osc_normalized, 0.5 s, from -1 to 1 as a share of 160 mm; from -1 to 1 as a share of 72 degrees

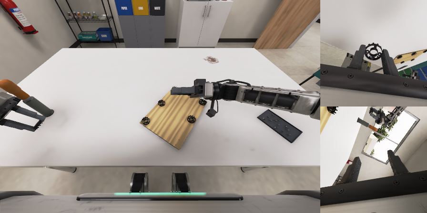R 411 -56 165, 0 100 0, -64 1 77, 61. L 313 464 96, 0 -57 -82, 72 -57 39, 37. Base. Head 0 52. Camera 115 0 450, 62 0 -79, 0 -100 0

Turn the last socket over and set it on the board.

[0.001, 0.027, 0.000, 0.003, 0.004, 0.000, -0.12, 0.080, -0.403, 0.130, -0.173, 0.010, 0.009, 0.51, 0.000, 0.000, 0.000, 0.000, 0.000]
